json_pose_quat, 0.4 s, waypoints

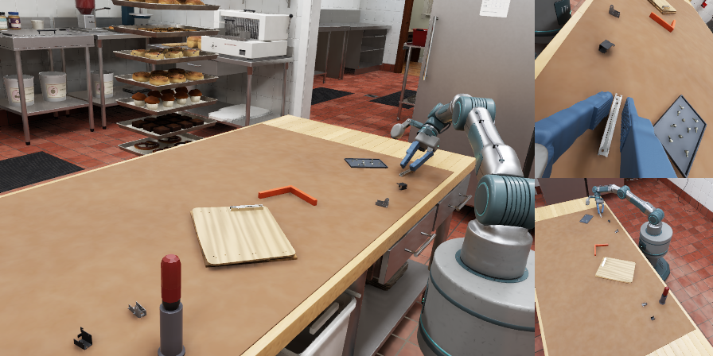R 454 -484 38, 19 71 -68, 98 -11 16, 19. Base. Camera -98 1220 609, 53 -77 -36, -81 -59 7
{"arm": {"position": [0.454, -0.484, 0.038], "rotation": [0.205, -0.661, -0.636, -0.342], "gripper": 0.019}, "base": [0.000, 0.000, 0.000]}

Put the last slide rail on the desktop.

{"arm": {"position": [0.454, -0.484, 0.015], "rotation": [0.205, -0.662, -0.636, -0.341]}}
